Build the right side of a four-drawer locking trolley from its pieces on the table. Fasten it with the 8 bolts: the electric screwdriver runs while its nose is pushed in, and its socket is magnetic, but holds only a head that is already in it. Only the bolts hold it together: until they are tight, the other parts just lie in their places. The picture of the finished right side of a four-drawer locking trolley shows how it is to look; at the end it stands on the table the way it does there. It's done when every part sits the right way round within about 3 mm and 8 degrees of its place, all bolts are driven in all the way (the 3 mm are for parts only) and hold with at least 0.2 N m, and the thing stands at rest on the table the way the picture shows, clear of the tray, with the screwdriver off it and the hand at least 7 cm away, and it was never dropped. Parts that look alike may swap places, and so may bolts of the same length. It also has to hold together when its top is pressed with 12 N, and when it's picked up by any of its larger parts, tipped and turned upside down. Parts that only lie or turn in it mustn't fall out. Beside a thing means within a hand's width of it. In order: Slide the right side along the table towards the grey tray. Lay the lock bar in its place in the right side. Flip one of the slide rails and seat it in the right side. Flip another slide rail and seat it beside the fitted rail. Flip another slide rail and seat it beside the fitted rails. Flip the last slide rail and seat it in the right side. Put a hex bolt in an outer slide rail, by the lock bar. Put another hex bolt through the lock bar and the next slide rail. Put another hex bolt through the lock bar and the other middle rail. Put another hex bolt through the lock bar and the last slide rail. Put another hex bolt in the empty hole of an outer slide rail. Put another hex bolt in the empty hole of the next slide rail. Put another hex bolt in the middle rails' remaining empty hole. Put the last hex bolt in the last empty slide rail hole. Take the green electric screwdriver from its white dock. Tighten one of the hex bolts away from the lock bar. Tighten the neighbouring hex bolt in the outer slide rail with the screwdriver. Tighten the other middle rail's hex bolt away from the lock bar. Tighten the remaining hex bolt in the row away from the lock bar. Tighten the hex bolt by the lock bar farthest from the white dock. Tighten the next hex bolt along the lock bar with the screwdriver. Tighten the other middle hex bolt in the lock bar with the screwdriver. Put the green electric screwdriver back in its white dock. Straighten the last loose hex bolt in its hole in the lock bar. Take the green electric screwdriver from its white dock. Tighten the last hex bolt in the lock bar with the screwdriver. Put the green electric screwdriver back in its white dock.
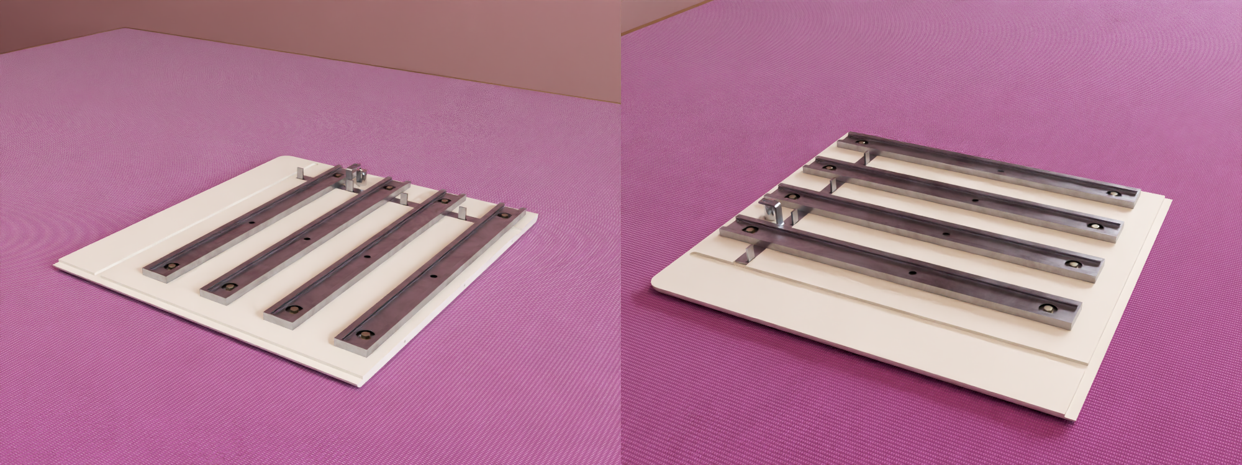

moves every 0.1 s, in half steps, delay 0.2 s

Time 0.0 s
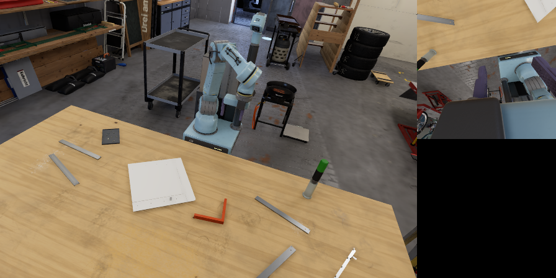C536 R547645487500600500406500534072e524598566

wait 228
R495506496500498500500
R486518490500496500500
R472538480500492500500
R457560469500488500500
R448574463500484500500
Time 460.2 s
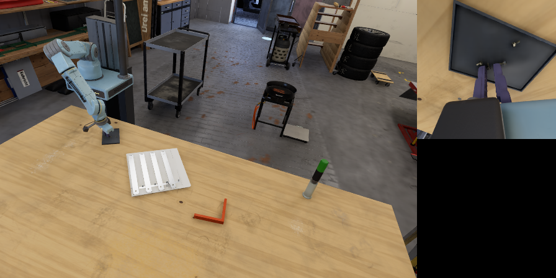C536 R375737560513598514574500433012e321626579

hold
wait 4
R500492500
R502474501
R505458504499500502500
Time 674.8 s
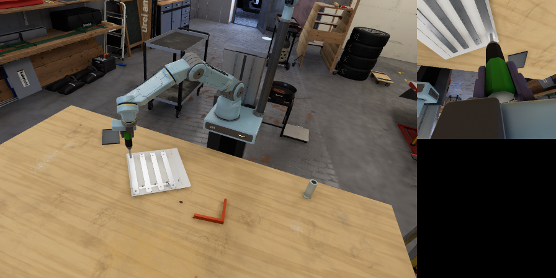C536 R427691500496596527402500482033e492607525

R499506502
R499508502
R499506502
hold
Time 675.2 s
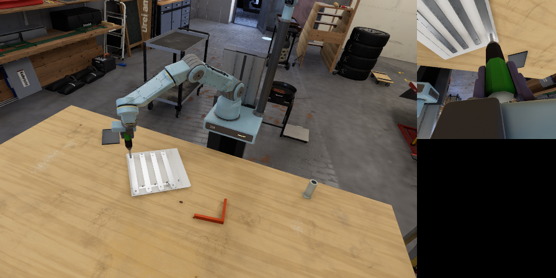C536 R427692500496596528402501482033e492608524

hold
hold
hold
R499504504498500499500
R498500506496500499500
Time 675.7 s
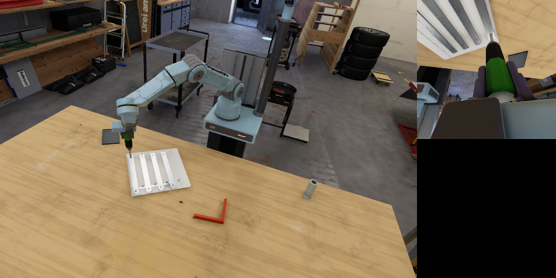C536 R427692500496596528402501482033e492608524

R499498510494500500500
R500498516490500499500
R497496524486500498500
R497494526484500498500
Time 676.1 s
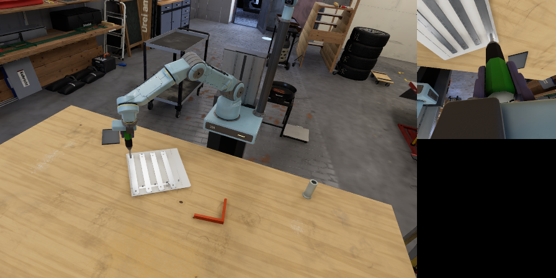C536 R427692502496597523402500482033e492605527

R497494526484500498500
R495494526484500498500
R494496528482500497500
R494498529482500497500
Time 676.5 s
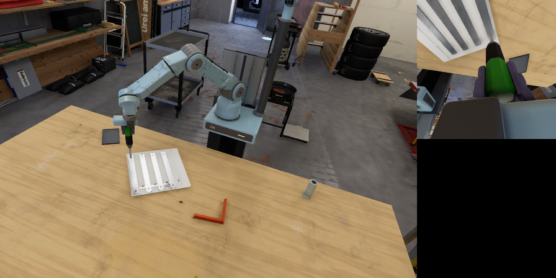C536 R426691508498599510402500482033e489598536

R496498528484500498500
R496498522490500499500
R499498510496500499500
R501498498502500501500
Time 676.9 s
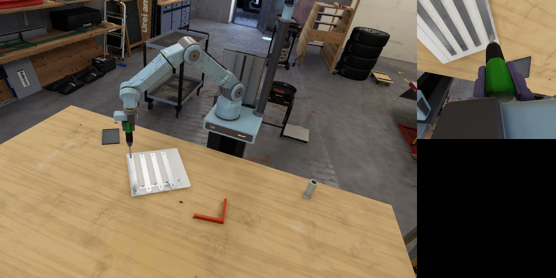C536 R425690514500600498402500482032e486594544

R503498490506500502500
R502498492506500502500
hold
hold
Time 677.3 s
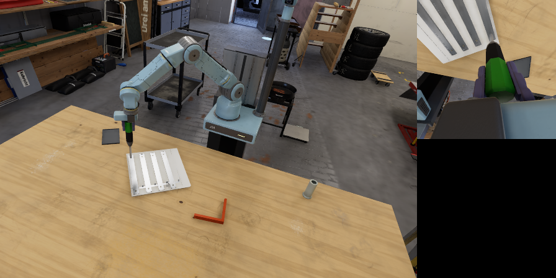C536 R425690513499600500402500482032e487594543

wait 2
R500500500
R500502500
R499506502
R499510502
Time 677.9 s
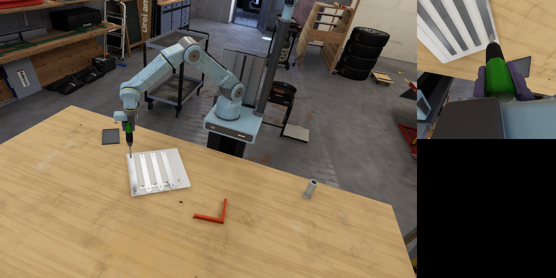C536 R425690513500600500402500482032e487594543

R498510499
R498512499
hold
R501508502
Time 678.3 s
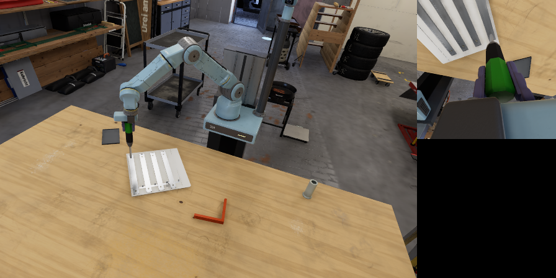C536 R425691513500600500402500482032e486595542

hold
R499508504
hold
hold
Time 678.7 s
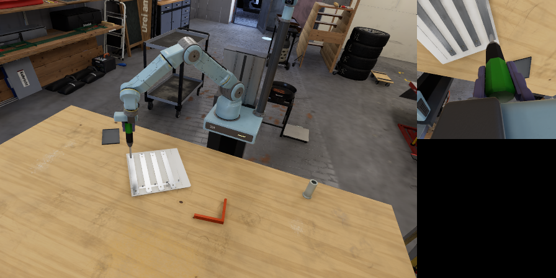C536 R425691513500600499402499482032e486595543

R498508501
R496508501
hold
R498508499
